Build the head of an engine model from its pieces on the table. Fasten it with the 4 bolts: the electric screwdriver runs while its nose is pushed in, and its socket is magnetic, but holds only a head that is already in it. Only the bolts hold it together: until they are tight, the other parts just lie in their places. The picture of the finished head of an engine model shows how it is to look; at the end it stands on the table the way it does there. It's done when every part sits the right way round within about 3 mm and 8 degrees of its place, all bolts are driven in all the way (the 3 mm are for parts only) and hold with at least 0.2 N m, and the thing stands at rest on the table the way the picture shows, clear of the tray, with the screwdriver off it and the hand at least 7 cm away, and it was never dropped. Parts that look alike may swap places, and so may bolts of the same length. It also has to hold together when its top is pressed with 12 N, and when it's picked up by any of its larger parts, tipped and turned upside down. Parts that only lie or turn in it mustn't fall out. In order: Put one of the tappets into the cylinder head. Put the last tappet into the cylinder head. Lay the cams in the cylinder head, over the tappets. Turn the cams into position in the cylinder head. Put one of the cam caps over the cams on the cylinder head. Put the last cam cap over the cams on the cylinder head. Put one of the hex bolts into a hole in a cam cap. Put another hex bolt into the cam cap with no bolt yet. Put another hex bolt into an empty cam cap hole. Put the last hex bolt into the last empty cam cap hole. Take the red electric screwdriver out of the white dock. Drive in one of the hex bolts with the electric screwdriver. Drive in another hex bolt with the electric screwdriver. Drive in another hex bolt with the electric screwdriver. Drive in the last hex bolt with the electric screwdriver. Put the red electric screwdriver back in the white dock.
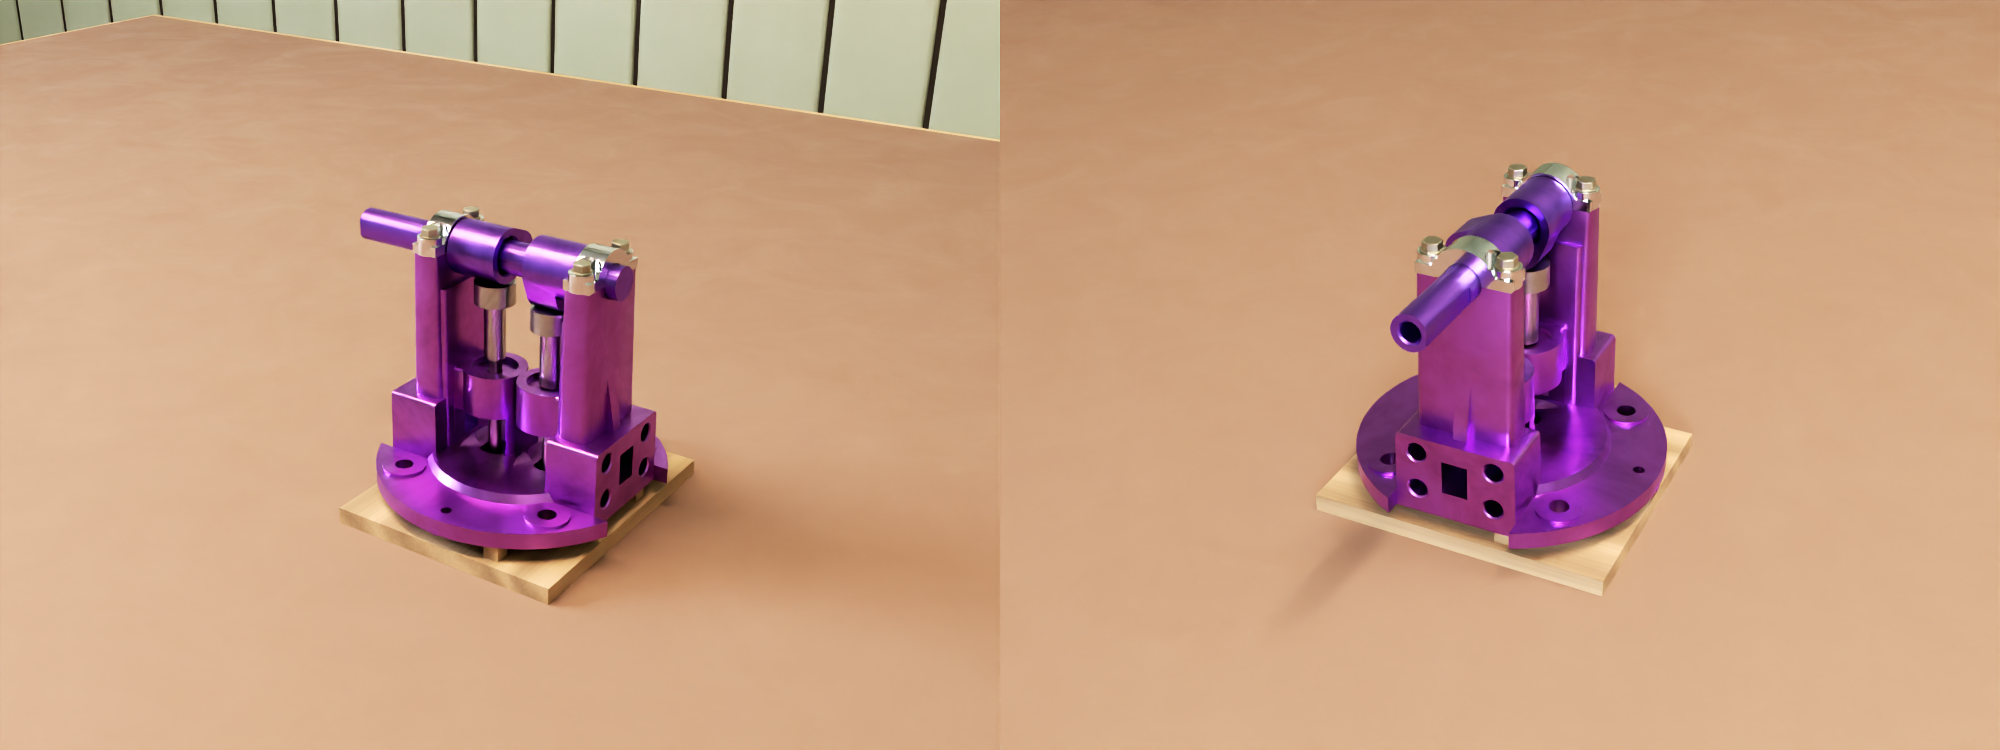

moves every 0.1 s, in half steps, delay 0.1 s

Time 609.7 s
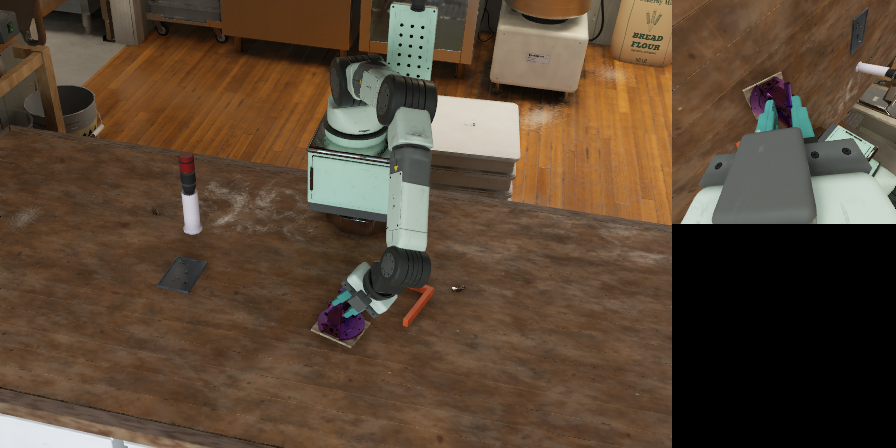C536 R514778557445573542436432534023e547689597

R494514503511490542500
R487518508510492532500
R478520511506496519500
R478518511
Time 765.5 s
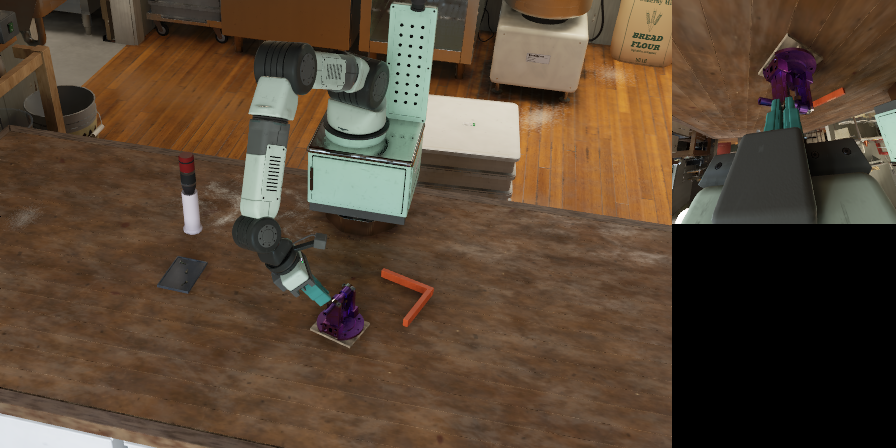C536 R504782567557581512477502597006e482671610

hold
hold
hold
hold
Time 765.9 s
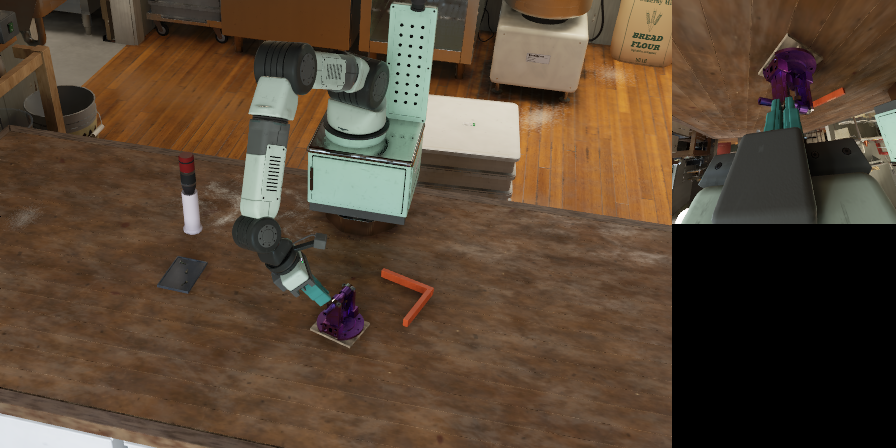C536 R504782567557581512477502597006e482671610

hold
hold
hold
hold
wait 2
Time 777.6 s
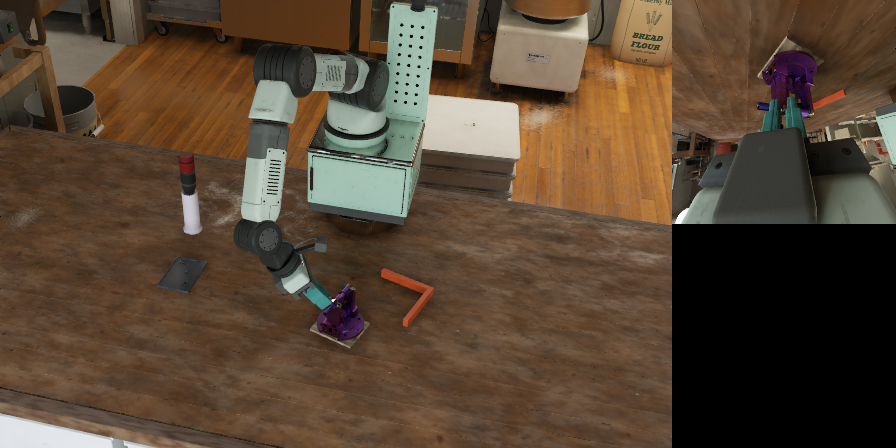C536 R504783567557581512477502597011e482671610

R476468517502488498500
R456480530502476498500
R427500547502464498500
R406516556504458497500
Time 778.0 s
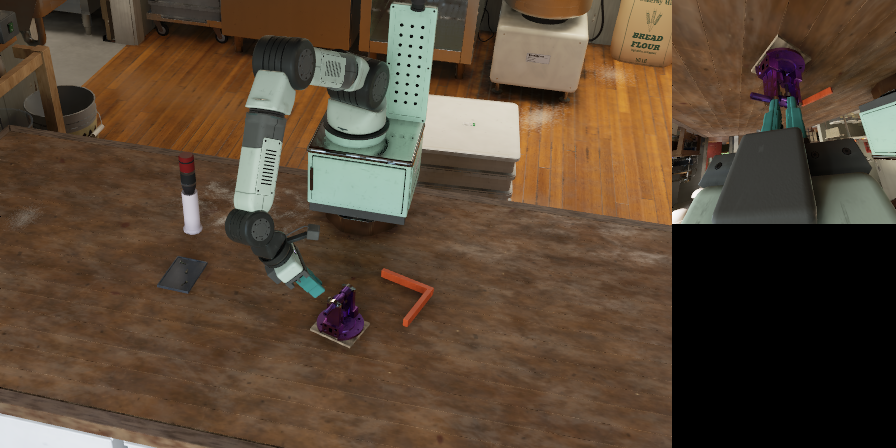C536 R497778572556581520465501594011e479670612

R393522560504454497500
R395520559504454497505
R395516559506452497500
R395514559506452499503
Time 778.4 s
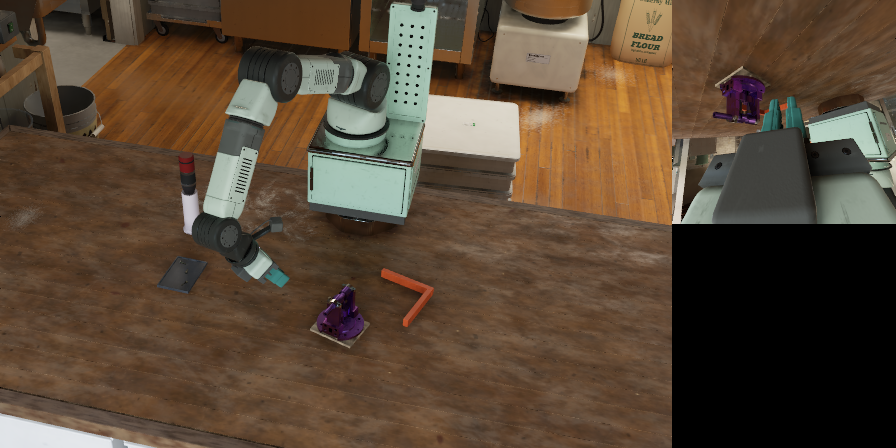C536 R475782584548578540436500577011e472679612

R401510561504452499500
R403510564504452499500
R405512564504454497500
R405518562504454497500
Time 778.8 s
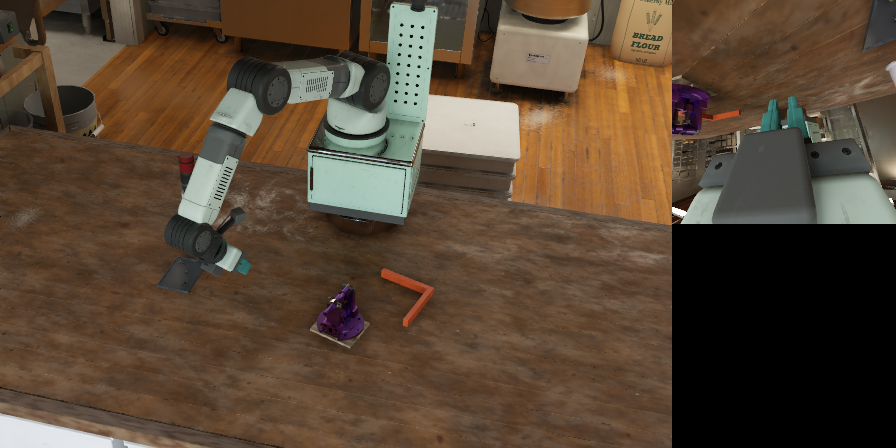C536 R456784596534576555416499554014e468683613

R403526562504454499500
R410532555504456499500
R412538555504456499500
R425540546504462499500
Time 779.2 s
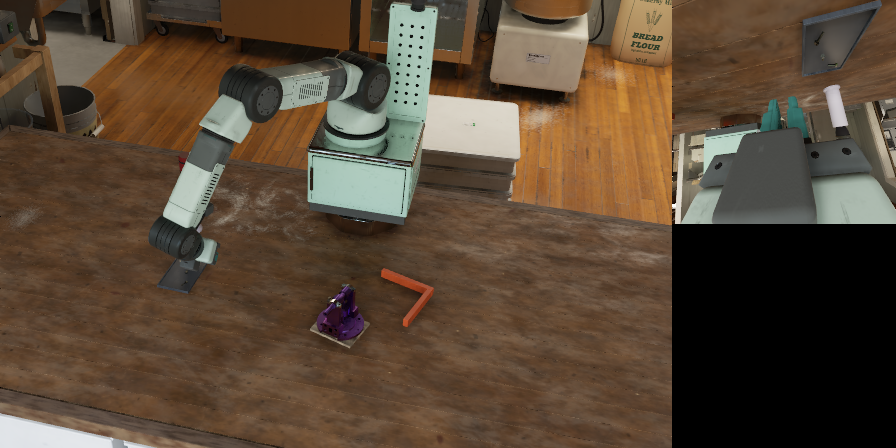C536 R434790610514573567402500520014e462690615

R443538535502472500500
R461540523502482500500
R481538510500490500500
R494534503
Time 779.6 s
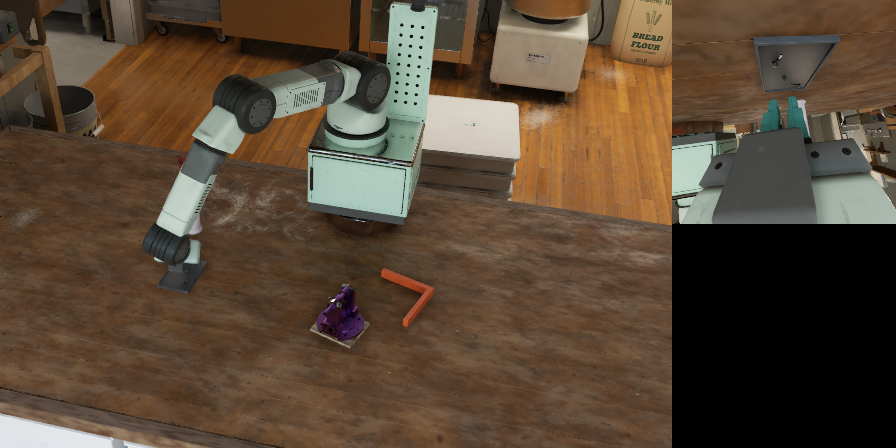C536 R423798617502572570400501502014e460697615

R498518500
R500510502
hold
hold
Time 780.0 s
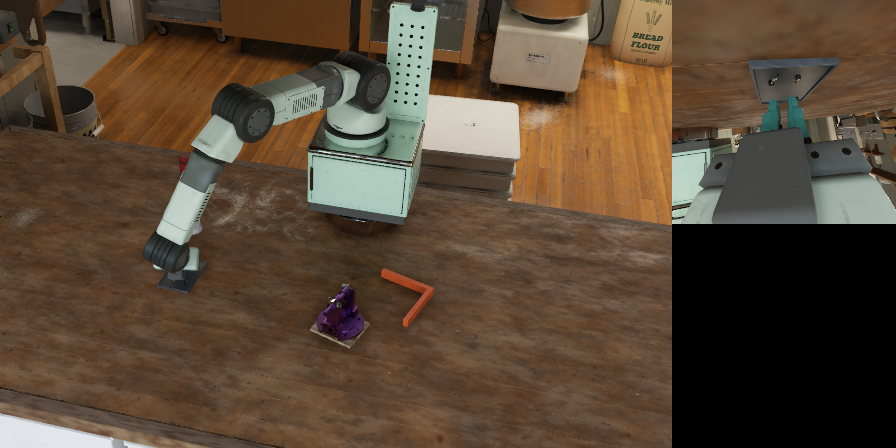C536 R422802617501572569400500501014e460699615

hold
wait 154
R498492498
R497484496500502500500
R488474482500512500500
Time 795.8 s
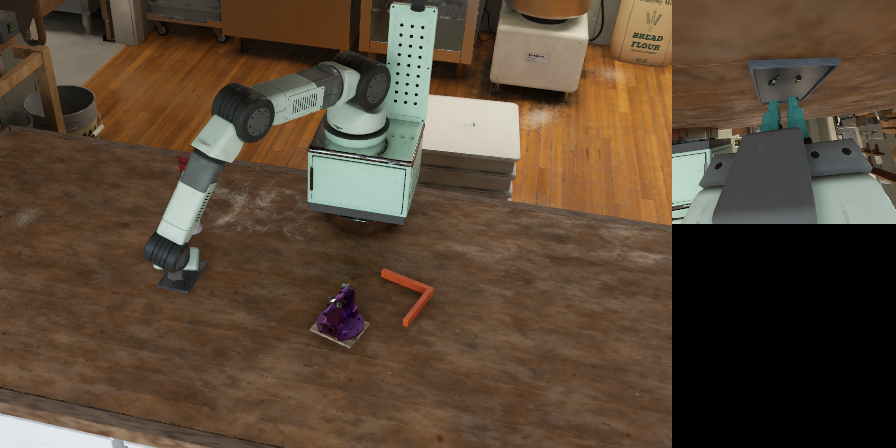C536 R422801617501572569400500501014e460698615

R478470465502526500500
R473482460502530500500
R478504465502524500500
R489522480500516500500
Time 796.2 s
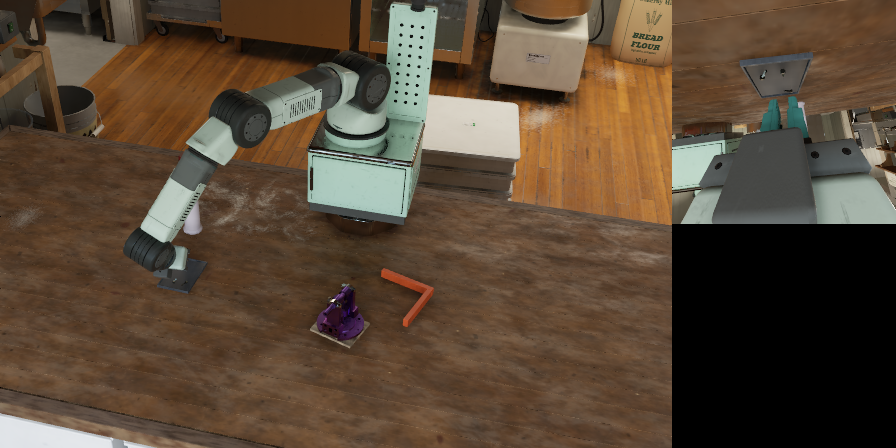C536 R418797610512572569402500518014e457709616

R499530492
R500524500
R502514500
R500506500
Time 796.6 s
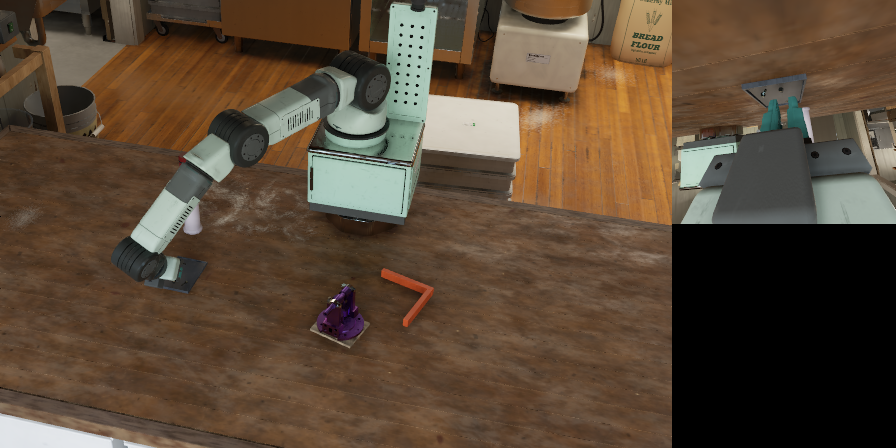C536 R417801608516572568403500522014e456716616

hold
hold
hold
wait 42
R500506500
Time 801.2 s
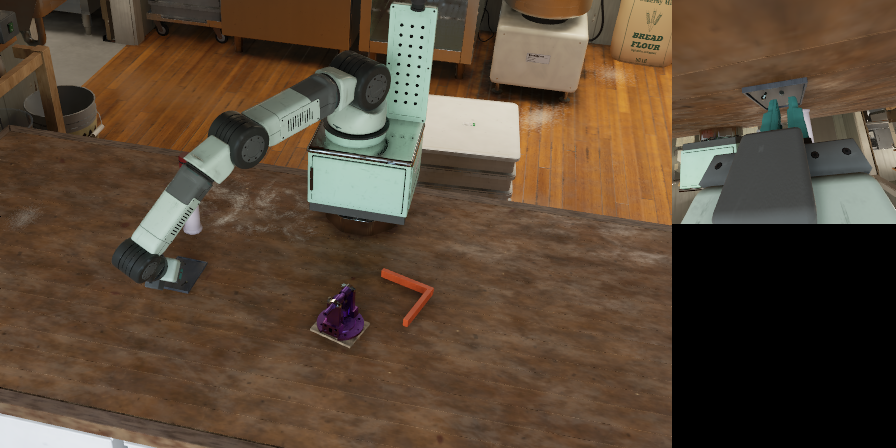C536 R417802608516572568403500522014e456716616

R500512500
R502512500
R502508500
R500504500
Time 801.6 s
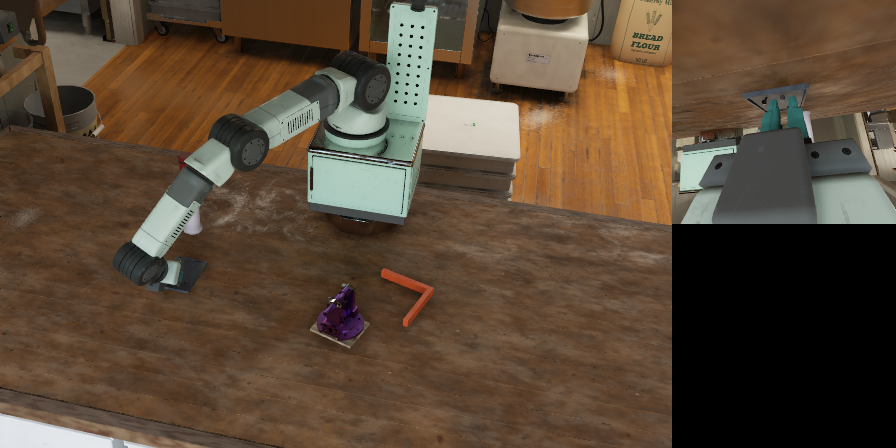C536 R417804608516572568403500522014e457718616

R500502500
hold
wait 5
R500500500500500500486
hold
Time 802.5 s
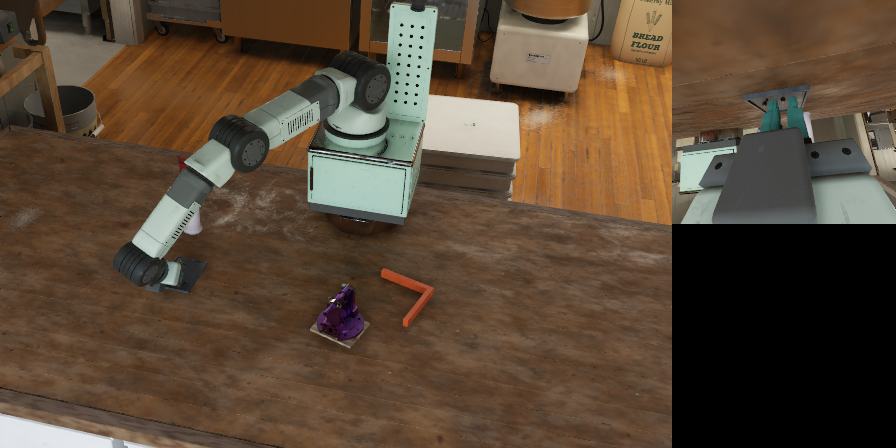C536 R417804608516572568403500522014e457718617

hold
hold
hold
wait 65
R500492502
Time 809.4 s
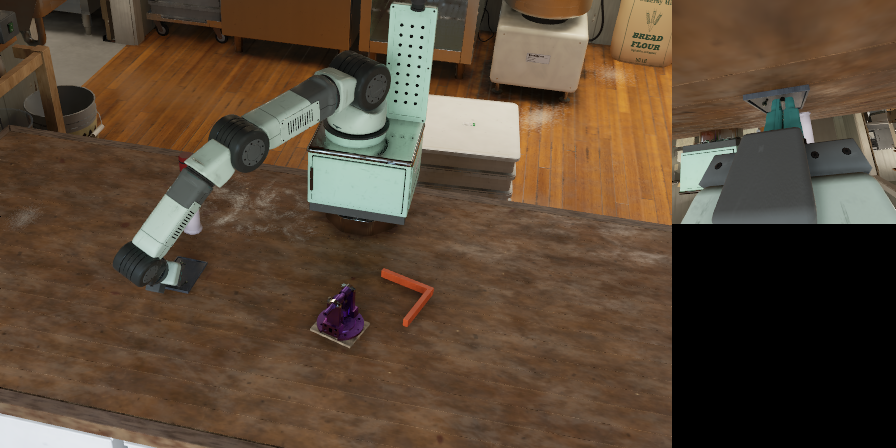C536 R417804608516572568403500522006e457718617

R500480502
R508462499501502504500
R519446494505504511500
R540438487507508521500
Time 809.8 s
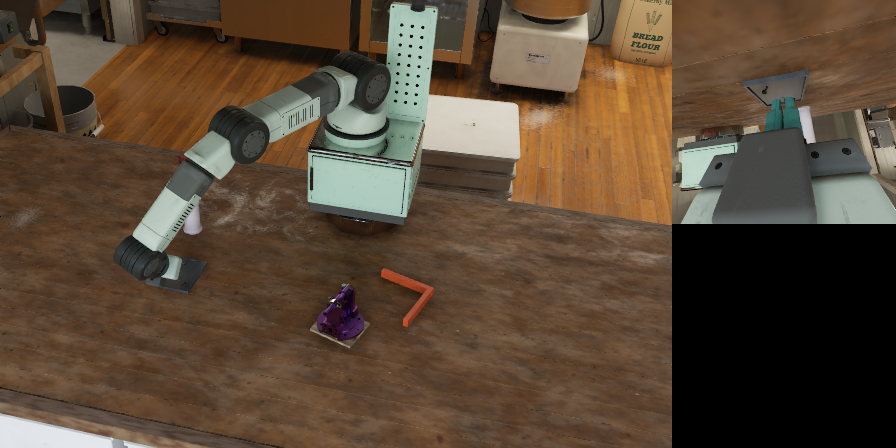C536 R419797608514571569403496523006e458709615

R561438482510514534500
R576438478511516542500
R580438476511516542500
R585440471506518543500
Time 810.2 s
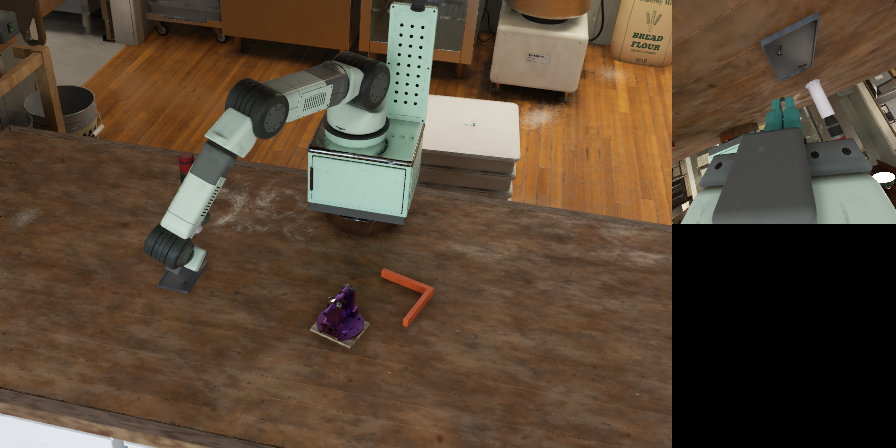C536 R434784604502569572411468532006e472689608

R585448471502518543500
R590454474496518544500
R591464480492518545500
R594472478484516546500
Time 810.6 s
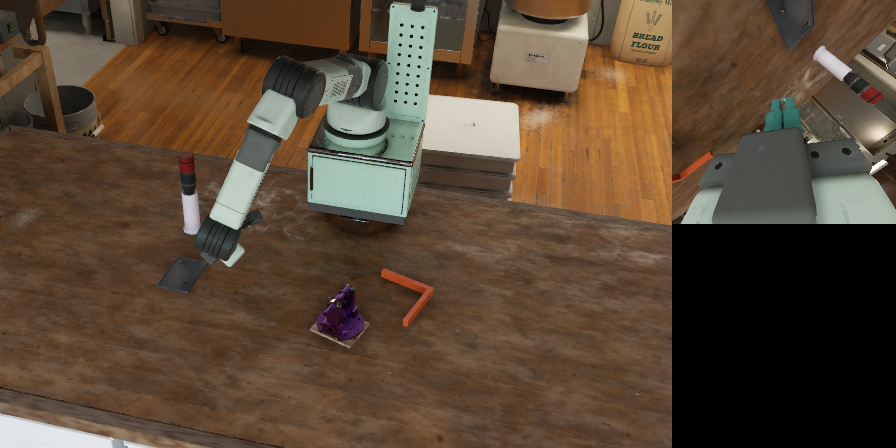C536 R453774598488569571431443545006e492675603

R592482474480514546500
R597488469474514545500
R599492471472514545500
R597498471466512544500
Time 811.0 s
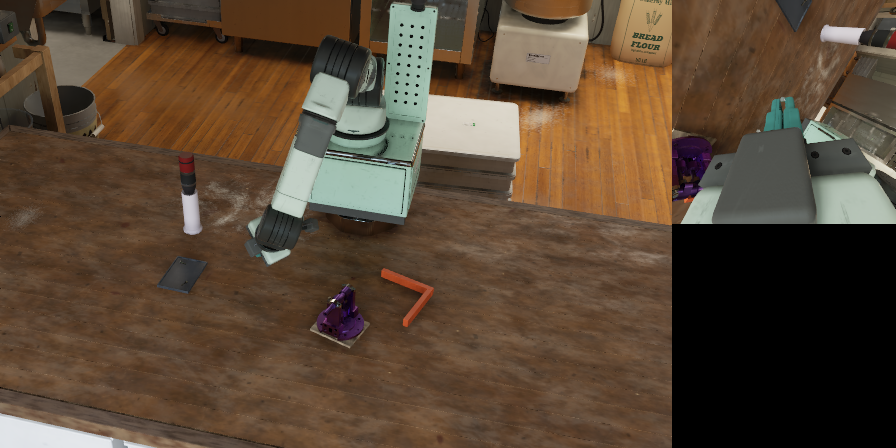C536 R473771593471575560458434562006e515665604

R595504468462510539500
R598506465457508535500
R602506463452506530500
R599506467446502523500
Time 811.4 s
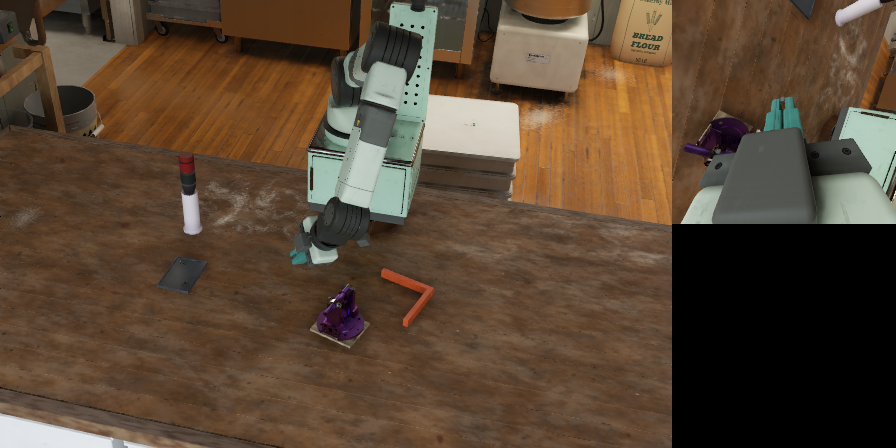C536 R494772586454580538478448583006e539660609

R597506471441498516500
R592504474442494512500
R588504475444494509500
R574512476453494506500
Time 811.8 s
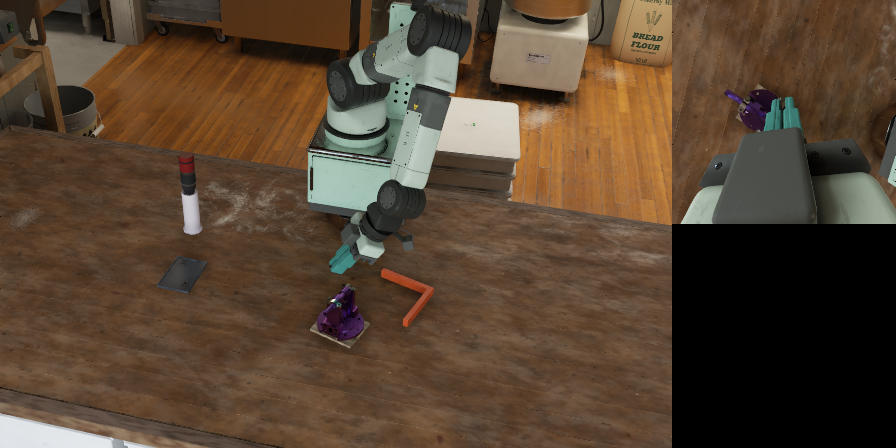C536 R514773580446584502479484596006e562656622

R556526477463496505500
R532534484477498505500
R513534494490498503500
R502524498
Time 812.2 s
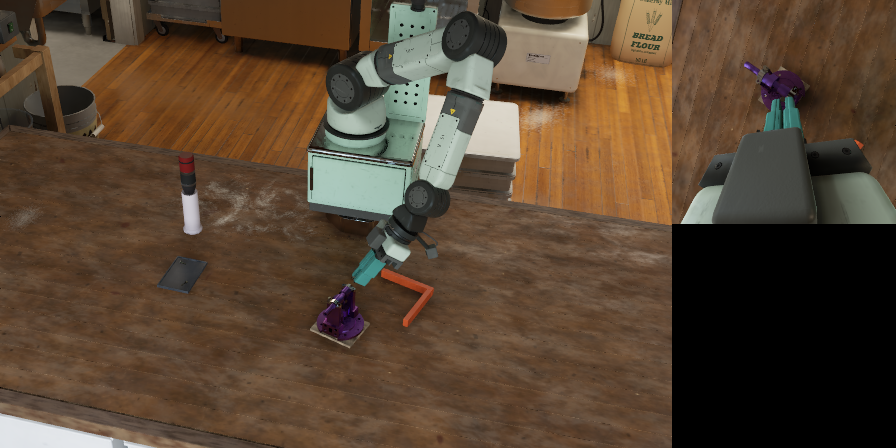C536 R522779577443581485477502597006e577665627

R500512502
hold
R498502502
hold
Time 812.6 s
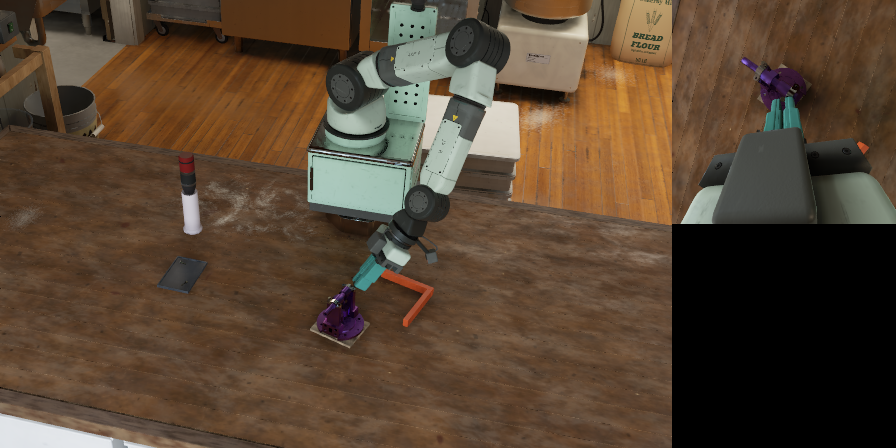C536 R522781577444581484477502597006e577666627

R500500500
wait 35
R500502500
R498504502
R497506506
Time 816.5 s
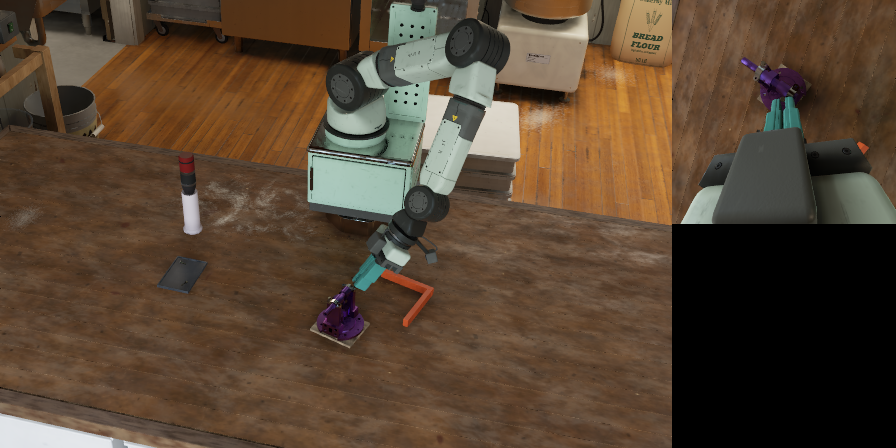C536 R522781577444581484476502597006e577666627

R497506506
hold
hold
hold
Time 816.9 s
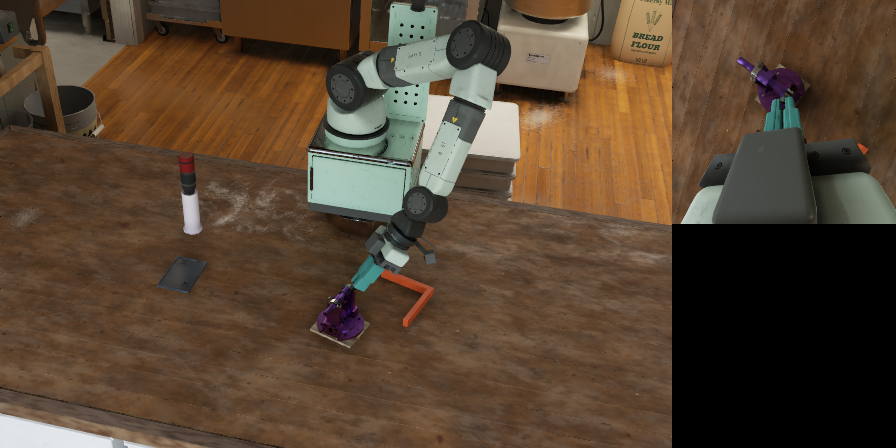C536 R521782578444581485477502597006e578667626

hold
hold
hold
hold
hold
hold
R502500500
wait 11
R500502500
hold
R500504500
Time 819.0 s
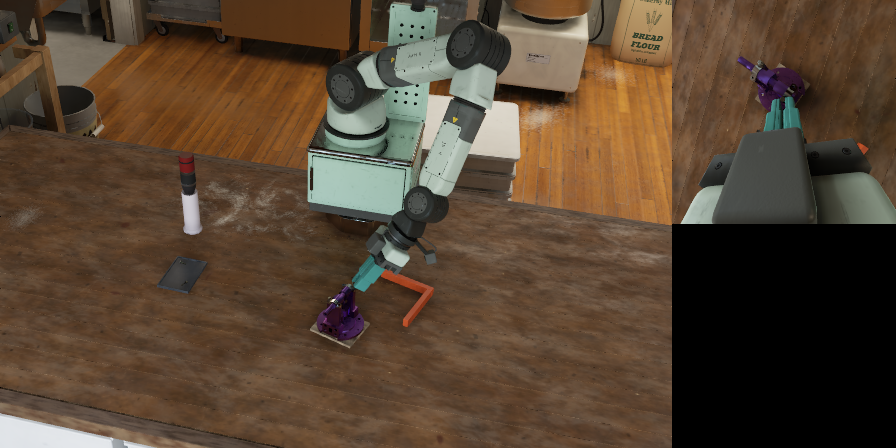C536 R522782578443581485477502597006e578667626

hold
R500504500
hold
R500504500
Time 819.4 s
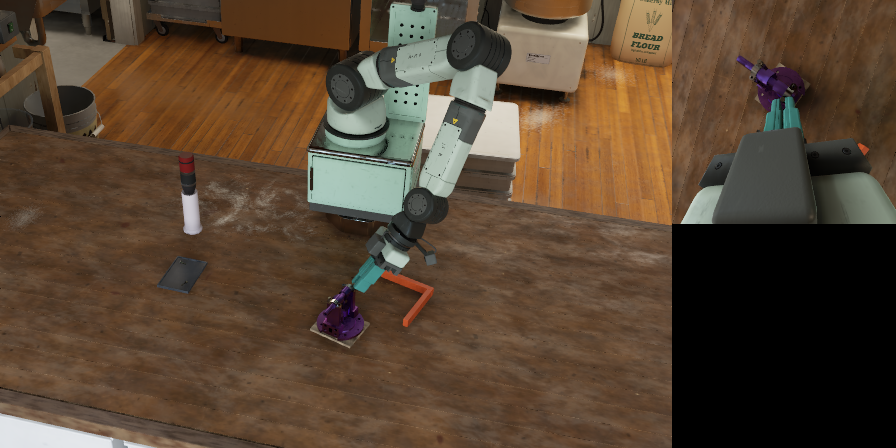C536 R522783578443581485477502597006e578668626

R500504500
R500504500
R500504500
R500504500
